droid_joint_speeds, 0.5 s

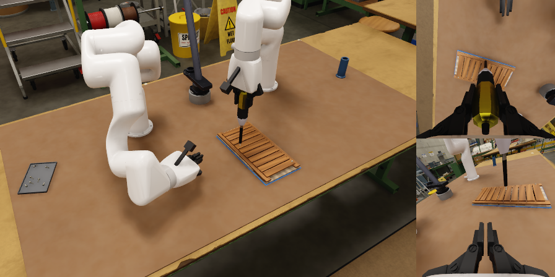R joints -18 37 0 108 46 99 -140, 450 -268 103, -40 88 -27, 91 34 -24, 6. L joints 30 21 21 82 -8 79 -20, 453 -91 283, -1 0 -100, -95 -31 1, 33. Camera 1214 -668 900, -67 39 -64, 51 86 -1

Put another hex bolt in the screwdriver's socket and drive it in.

[0.04, -0.18, -0.46, 0.00, -0.31, -0.09, 1.42, 0.91, -0.43, -0.20, 0.01, 0.35, 0.05, -0.15, -1.42, 1.00]
